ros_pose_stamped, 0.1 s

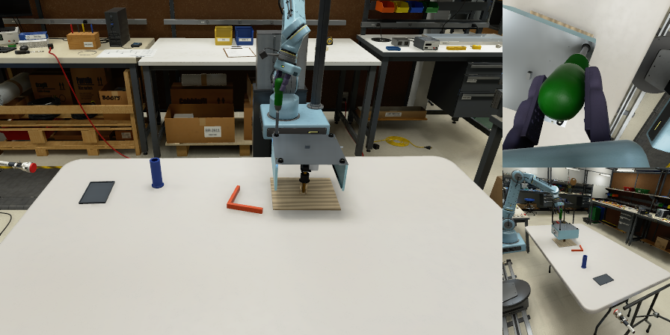R 521 -94 392, 18 -34 -92, -87 -49 0, 34. Base. Camera 1881 -244 811, -87 4 -49, 4 100 1
pose: {position: {x: 0.5214, y: -0.0940, z: 0.3920}, orientation: {x: 0.846, y: -0.496, z: 0.167, w: 0.101}}
gripper: {position: 0.0344}
base: {forward: 0.0000, left: 0.0000, turn_left: 0.000}

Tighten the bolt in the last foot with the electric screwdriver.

pose: {position: {x: 0.5227, y: -0.0935, z: 0.3881}, orientation: {x: 0.847, y: -0.496, z: 0.165, w: 0.098}}
gripper: {position: 0.0004}
